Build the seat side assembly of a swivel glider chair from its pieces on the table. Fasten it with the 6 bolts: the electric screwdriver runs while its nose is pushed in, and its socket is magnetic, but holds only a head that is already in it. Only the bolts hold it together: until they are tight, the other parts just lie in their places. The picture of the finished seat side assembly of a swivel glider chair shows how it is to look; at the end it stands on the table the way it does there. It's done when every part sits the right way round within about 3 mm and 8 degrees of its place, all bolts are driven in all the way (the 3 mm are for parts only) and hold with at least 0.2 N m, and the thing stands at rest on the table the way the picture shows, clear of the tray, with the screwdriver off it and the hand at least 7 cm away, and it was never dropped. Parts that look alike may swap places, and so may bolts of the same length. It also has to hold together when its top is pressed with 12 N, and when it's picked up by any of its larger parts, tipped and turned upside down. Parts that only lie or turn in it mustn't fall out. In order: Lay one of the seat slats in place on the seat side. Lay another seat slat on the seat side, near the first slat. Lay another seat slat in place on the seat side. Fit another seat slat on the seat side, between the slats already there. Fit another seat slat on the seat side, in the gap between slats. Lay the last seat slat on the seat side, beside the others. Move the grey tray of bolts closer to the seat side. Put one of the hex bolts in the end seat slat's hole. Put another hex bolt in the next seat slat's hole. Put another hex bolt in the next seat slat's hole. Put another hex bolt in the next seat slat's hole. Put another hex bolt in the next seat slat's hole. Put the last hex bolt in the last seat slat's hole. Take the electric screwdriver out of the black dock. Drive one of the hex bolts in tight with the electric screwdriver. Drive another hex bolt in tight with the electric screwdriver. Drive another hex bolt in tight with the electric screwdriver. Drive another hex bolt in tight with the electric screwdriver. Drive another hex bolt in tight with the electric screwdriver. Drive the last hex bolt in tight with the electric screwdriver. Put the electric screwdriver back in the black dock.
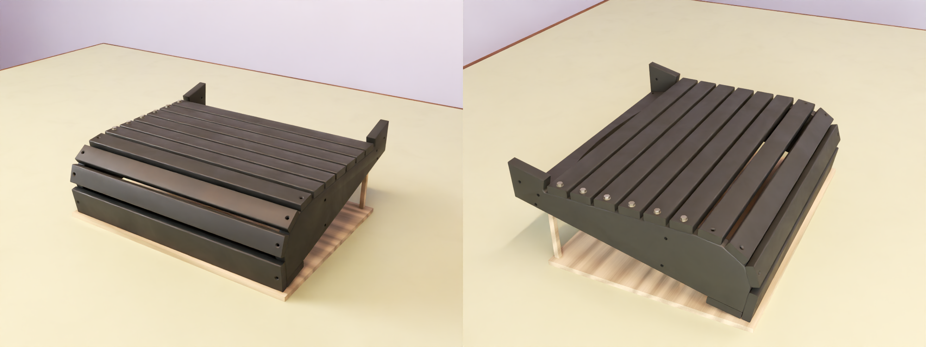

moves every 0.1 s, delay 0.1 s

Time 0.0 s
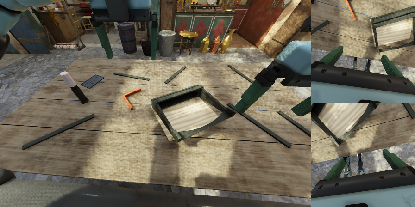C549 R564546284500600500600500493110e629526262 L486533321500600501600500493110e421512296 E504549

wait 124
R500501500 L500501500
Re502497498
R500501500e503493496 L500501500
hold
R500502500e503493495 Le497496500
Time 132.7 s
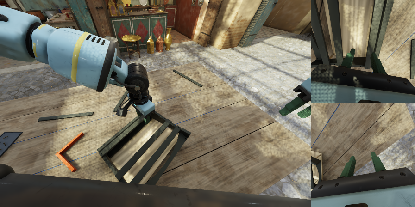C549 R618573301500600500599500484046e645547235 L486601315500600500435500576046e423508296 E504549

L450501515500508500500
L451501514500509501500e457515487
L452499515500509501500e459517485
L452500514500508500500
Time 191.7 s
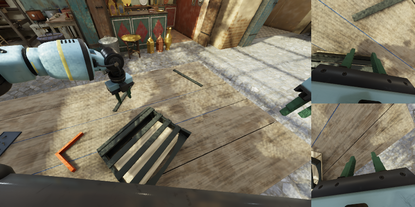C549 R618572301500600500599500484046e645548235 L460600345500600501579499562046e403530296 E504549

L468503522500542501500
L468501523500542500500
L470504521500538500500
L475510518500532500500
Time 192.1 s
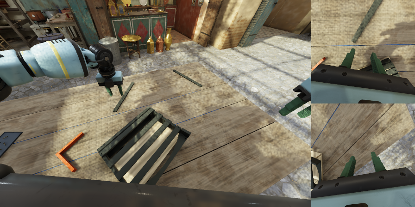C549 R618573301500600500599500484046e645547235 L446601355500600500600500505046e400533295 E504549

L483517513501523500500
L491526507501513500500
L496532503500506501500
L499536501500502501500
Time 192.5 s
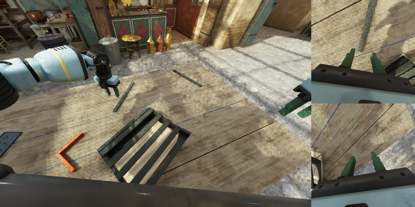C549 R618573301500600500599500484046e645547235 L440610360500600500597500476046e400539295 E504549

L501535501e506514503
L500532500
L500524500
L500517500
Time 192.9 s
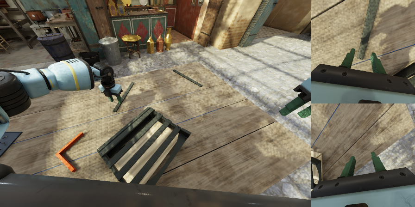C549 R618573301500600500599500484046e645547235 L440624360500600500597500475046e402545296 E504549

L500509500
hold
L500500500
hold
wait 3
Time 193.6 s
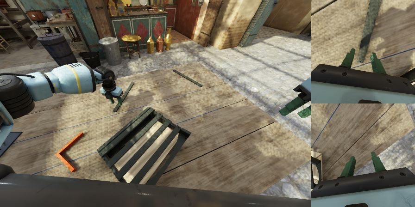C549 R618573301500600500599500484046e645547235 L440627360500600501597500475046e403548297 E504549

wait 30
L500502501
L500504502
L501505503
L501505503
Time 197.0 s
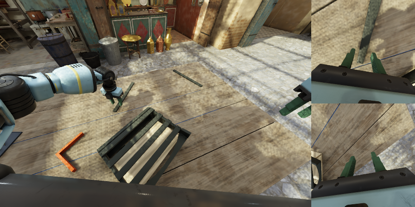C549 R618573301500600500599500484046e645547235 L440628360500600501597500475046e403548297 E504549

L500505502
L500505502
L500505502
L501506501
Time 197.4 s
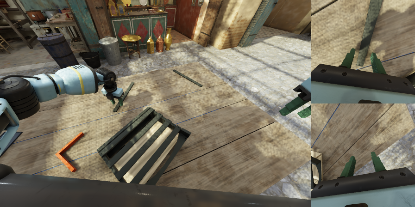C549 R618573301500600500599500484046e645547235 L440630362500600501597500475046e405550297 E504549

L500506501
L500505500
L500504500
L500504500
